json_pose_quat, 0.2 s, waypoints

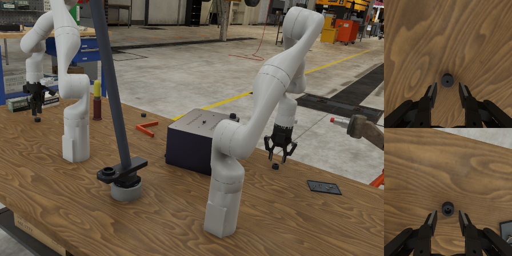R 564 -301 52, 0 0 -100, 21 -98 0, 42. L 169 769 58, 0 0 -100, -86 -51 0, 42. Camera -730 -706 627, 79 51 -35, 57 -82 10
{"right": {"position": [0.564, -0.301, 0.052], "rotation": [0.001, 0.994, 0.107, 0.001], "gripper": 0.042}, "left": {"position": [0.169, 0.769, 0.058], "rotation": [0.001, 0.869, -0.494, -0.002], "gripper": 0.042}}

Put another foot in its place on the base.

{"right": {"position": [0.564, -0.302, 0.041], "rotation": [0.001, 0.994, 0.107, -0.001]}}
